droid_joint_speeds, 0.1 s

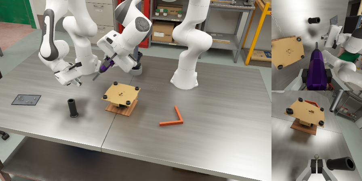R joints -17 0 17 162 92 56 -3, 405 -238 893, 21 83 -52, 94 -2 35, 3. L joints 33 -5 2 129 48 52 -4, 455 -18 1101, -16 -60 -78, -12 -78 62, 34. Camera 1357 330 1653, -77 -19 -61, -24 97 1

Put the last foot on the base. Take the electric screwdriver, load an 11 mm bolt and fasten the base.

[-0.08, 0.37, -0.07, -0.07, 0.19, 0.60, 0.54, 1.00, 0.00, 0.00, 0.00, 0.00, 0.00, 0.00, 0.00, 1.00]
